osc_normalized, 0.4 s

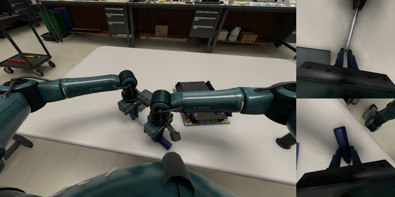R 364 18 780, 1 0 -100, -82 58 -1, 29. L 449 141 776, -3 -6 -100, -82 58 0, 12. Base. Head 10 45. Camera 109 14 1257, 70 12 -71, 17 -98 0

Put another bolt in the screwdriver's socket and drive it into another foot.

[0.000, 0.000, 0.000, 0.000, 0.000, 0.000, 1.00, -0.005, -0.002, -0.005, 0.000, 0.000, 0.000, 1.00, 0.000, 0.000, 0.000, 0.000, 0.000]
